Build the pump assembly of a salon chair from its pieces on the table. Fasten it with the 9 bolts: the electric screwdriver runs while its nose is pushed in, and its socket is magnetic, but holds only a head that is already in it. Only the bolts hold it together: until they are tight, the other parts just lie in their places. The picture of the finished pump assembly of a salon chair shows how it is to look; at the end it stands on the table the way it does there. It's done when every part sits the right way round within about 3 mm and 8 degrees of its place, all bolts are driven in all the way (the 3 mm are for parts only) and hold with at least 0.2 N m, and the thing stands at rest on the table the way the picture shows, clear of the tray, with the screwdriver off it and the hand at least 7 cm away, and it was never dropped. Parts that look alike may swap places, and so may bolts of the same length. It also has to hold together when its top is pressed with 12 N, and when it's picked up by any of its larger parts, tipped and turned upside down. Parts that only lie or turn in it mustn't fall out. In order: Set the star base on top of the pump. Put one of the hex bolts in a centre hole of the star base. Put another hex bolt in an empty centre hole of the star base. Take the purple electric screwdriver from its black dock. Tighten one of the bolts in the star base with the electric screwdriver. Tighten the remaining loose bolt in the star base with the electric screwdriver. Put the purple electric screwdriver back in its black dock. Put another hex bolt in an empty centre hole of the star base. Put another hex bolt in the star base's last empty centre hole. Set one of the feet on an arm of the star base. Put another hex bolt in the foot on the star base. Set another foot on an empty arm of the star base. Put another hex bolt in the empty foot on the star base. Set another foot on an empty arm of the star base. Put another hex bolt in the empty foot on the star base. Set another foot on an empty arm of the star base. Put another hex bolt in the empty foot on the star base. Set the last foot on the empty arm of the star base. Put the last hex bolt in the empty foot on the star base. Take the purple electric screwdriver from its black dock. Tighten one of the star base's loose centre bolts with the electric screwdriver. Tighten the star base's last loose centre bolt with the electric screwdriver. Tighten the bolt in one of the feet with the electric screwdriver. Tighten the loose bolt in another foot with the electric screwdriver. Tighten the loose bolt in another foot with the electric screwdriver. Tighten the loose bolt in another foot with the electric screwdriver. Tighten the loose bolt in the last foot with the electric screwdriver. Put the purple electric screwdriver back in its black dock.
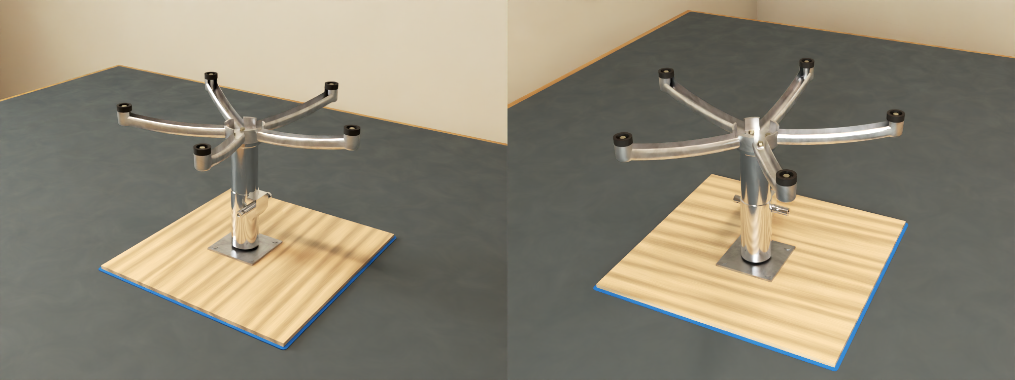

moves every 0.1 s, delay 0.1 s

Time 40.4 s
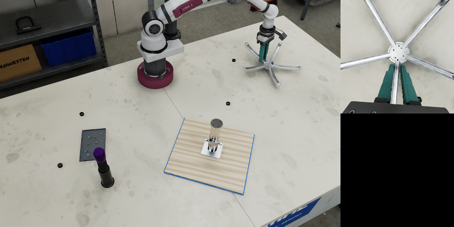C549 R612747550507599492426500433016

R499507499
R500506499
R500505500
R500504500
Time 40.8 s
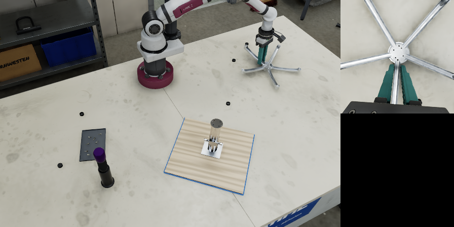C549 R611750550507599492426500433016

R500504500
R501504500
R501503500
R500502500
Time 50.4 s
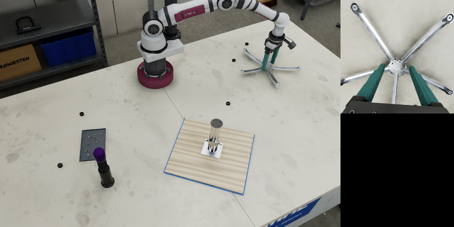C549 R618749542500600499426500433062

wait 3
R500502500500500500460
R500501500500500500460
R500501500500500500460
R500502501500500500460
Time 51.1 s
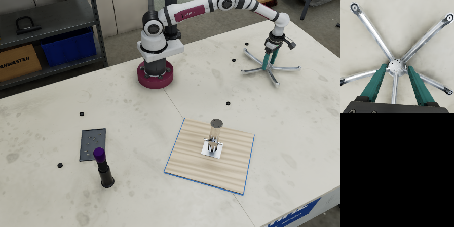C549 R618749542500600499426500433050

R500502501500500500490
R500502501500500500490
R500502501500500500490
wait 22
R500501500
R500500500
R500498500
R500495500
R501492500
R501490500
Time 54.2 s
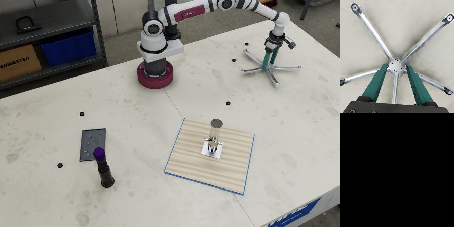C549 R618749542500600499426500433050

R500491500
R500493500
R500496500
hold
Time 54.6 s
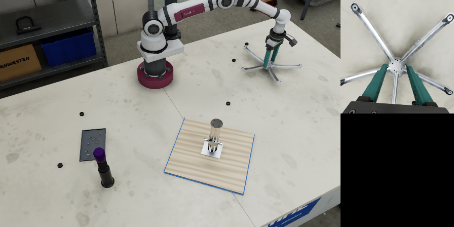C549 R618745542500600499426500433050

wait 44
R500499500
R500497500
R500494499
R499490498500502500500
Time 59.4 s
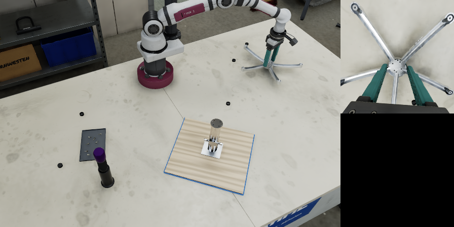C549 R618744542500600499426500433050

R497486495500504500500
R493483488500508500500
R489482479500514500500
R484482470500521501500
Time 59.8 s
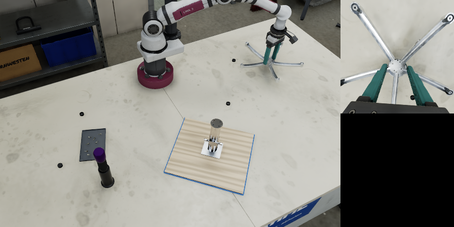C549 R616738539501600500420500440050

R480483462500525501500
R479483458500528501500
R479483456499529501500
R478483455499529501500
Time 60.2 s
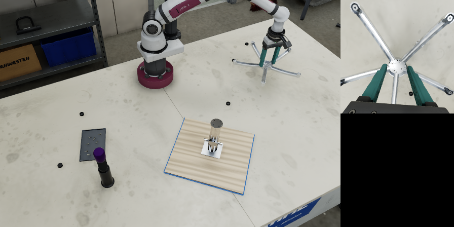C549 R608731523501600501403501474050

R478482455499529501500
R477482455500529501500
R476483455500529501500
R476483454499529501500
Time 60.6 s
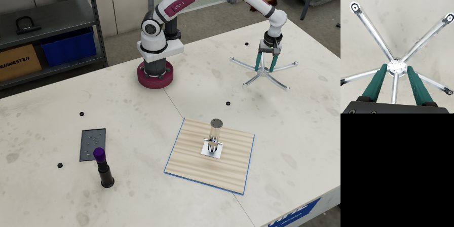C549 R599724504501600501401501517050

R476483454499529501500
R476483454499529501500
R476482455500529501500
R477482455500529501500
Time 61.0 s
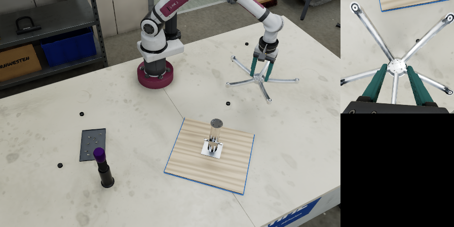C549 R589716484501600500417500557050

R478483456499529501500
R479483457499529501500
R479483456499529501500
R479483456500529501500
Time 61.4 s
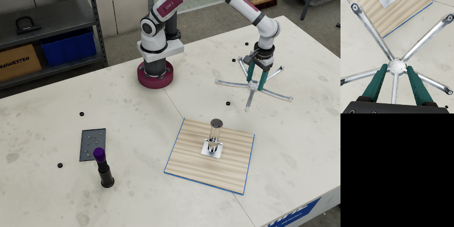C549 R580709466500600501448500586050

R478484456500530501500
R477486455499530501500
R476488454499530500500
R477490454499529500500
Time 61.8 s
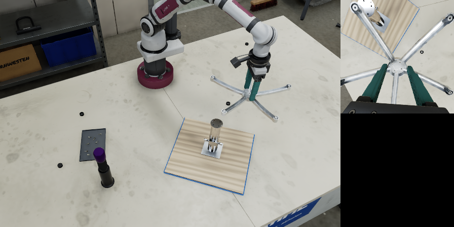C549 R570703447500600501490499600050

R478491454499530501500
R477492453499530501500
R477494454499529500500
R480497461499525500500
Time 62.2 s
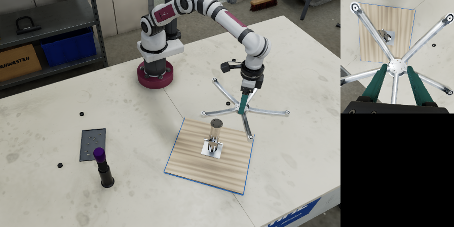C549 R560699428500600501534499594050

R485500470499519500500
R491502481499512500500
R495502490499507500500
hold
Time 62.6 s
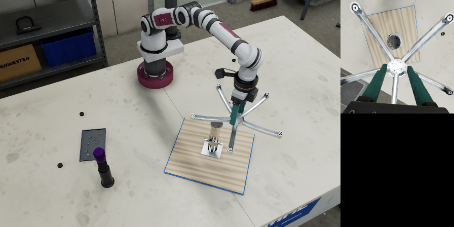C549 R555699417500600501556499583050

R500500499
hold
R500500500
hold
hold
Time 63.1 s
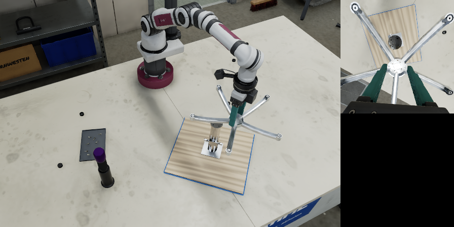C549 R554699416500600500557500582050

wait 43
R498501501
R495502502
R490503505
R485506508501500500500
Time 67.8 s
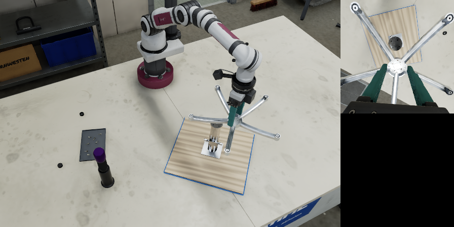C549 R553700417500600500557500582050

R480508510
R477509511
R478509511
R482508509
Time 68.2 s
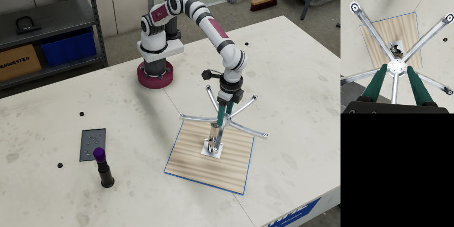C549 R545704421501600500557499582050

R488506505
R494505502
R499504500
R500504499
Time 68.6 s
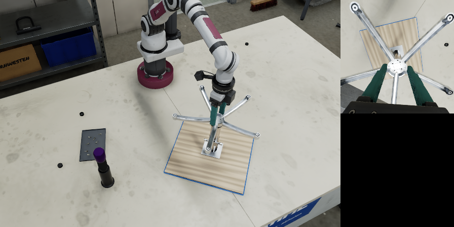C549 R540707423500600501557499582050

R500503499
R500502500
R501501500
R501501500
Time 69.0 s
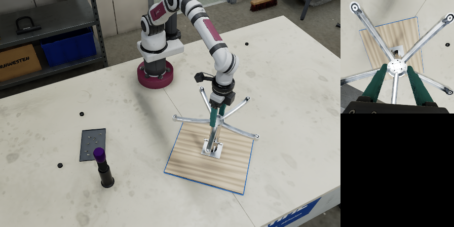C549 R540708422500600501557499582050

R500501499
hold
R500501500
hold
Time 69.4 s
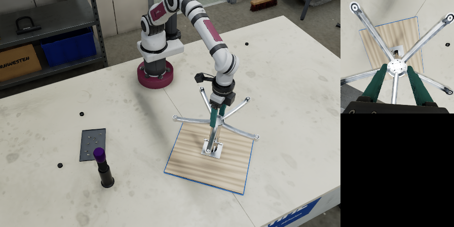C549 R540708422500600501557499582050

hold
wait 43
R500500500500501500514
R500500500500501500508
hold
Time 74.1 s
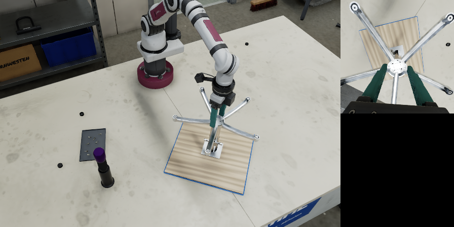C549 R540709422500600501558499582050

hold
hold
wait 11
R500499500
R500498500
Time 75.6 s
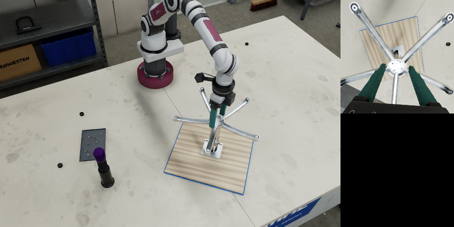C549 R540708422500600501558499581058

R500496500
R500494500
R500493500
R500494500
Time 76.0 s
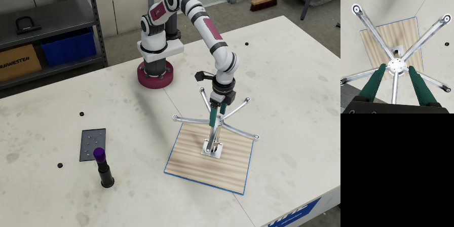C549 R540707422500600501558499581058

R500495500
R500496500
hold
hold
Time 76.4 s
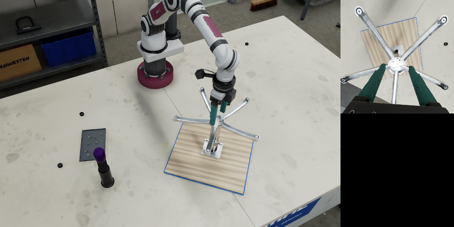C549 R540705422500600501558499581058

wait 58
R500498500
R500495500
R497490500500500501500
R493485499501500502500
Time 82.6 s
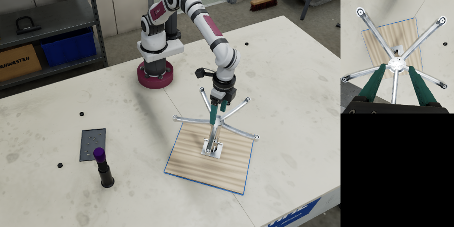C549 R540703422500600501558499581058

R484482499501500505500
R475482499502501509500
R464486499502502513500
R455491499503501516460
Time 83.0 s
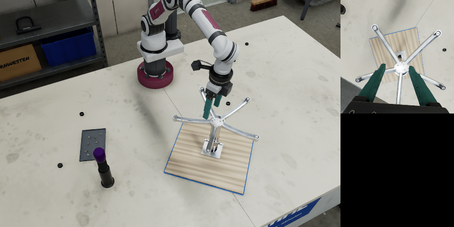C549 R532696422491600503559503581058

R450496501504501517500
R448500502504501518500
R447504504504500518500
R447505506504499518500
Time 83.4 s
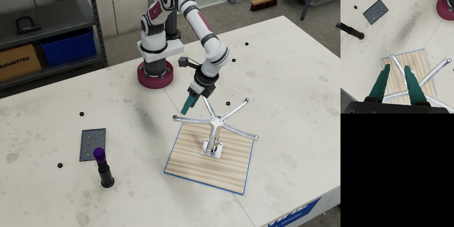C549 R511694422468594507558513581028

R448508507505498518500
R448511507505497517500
R448512508505496517500
R448512510506496517500
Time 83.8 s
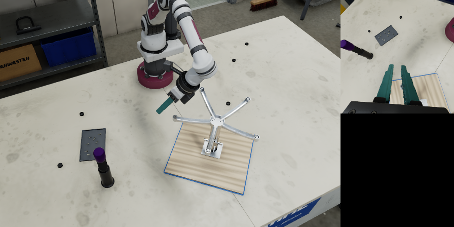C549 R489698425447584512551521584018

R449512510506495517500
R451511510507494516500
R452510510508492516500
R452510511508491516500
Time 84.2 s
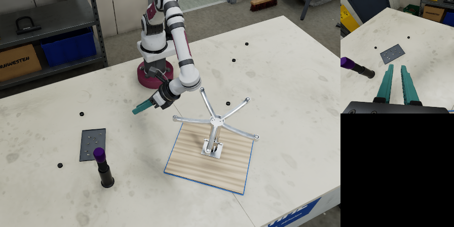C549 R468703429428568514539523589018

R452512513509490515500
R453514514511489514500
R456517513512487513500
R460520512512486512500
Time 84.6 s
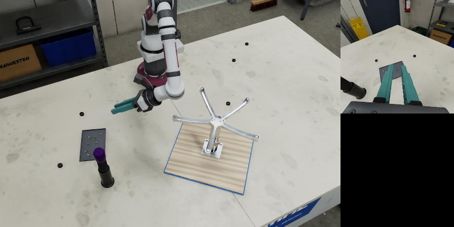C549 R448709434414550510521516597018

R467527512511487509500
R474533511510489507500
R483539508508491504500
R489545505505494502500
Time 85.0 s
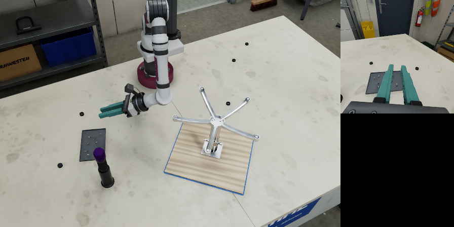C549 R434721439407537502503502600018

R494546503
R497545502
R498539502
R498531501
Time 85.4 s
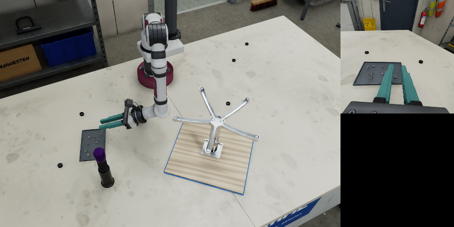C549 R432740440406535500499499600018

R498520500
R498511500
R498505500
hold
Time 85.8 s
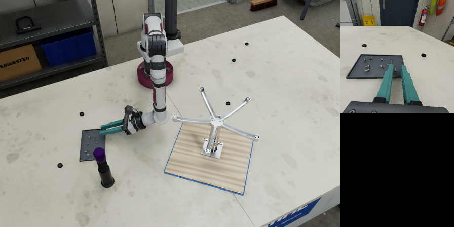C549 R431747441407536500499499600018

hold
hold
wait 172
R500500499500500500492
R499501499
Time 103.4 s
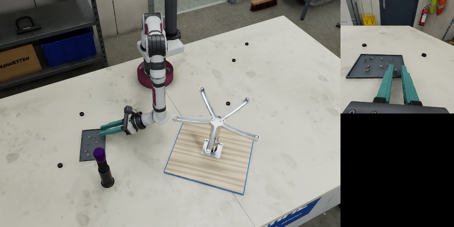C549 R431748441407536499499499600018

R498502499
R498503499
R498503499
R498504499
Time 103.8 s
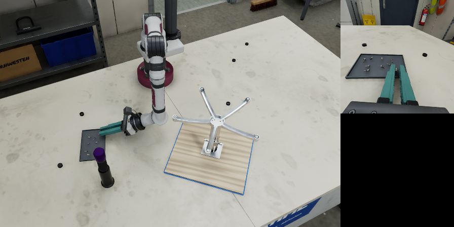C549 R430749440407536499499499600010

R499504499
R499502499
R500501499
R500501500
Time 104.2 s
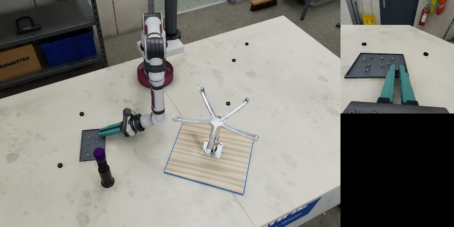C549 R430750440407536499499499600010

hold
hold
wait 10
R500500500500500500495
hold
